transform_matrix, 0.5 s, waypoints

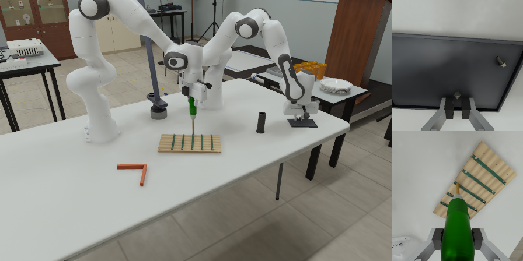R 332 30 212, 1 -3 -100, 100 0 1, 36. L 508 657 16, 0 0 -100, -51 -86 0, 10. Camera 1429 -676 786, -73 48 -49, 55 83 0
right matrix: 0.001 1.000 0.007 0.332 1.000 -0.001 -0.031 0.030 -0.031 0.007 -0.999 0.212; gripper: 0.036
left matrix: 0.860 -0.511 -0.003 0.508 -0.511 -0.860 0.002 0.657 -0.003 0.000 -1.000 0.016; gripper: 0.010

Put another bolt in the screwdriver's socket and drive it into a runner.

right matrix: 0.002 1.000 0.007 0.331 0.999 -0.001 -0.032 0.029 -0.032 0.007 -0.999 0.207; gripper: 0.000
left matrix: 0.860 -0.510 -0.003 0.508 -0.510 -0.860 0.003 0.657 -0.004 -0.001 -1.000 0.015; gripper: 0.007
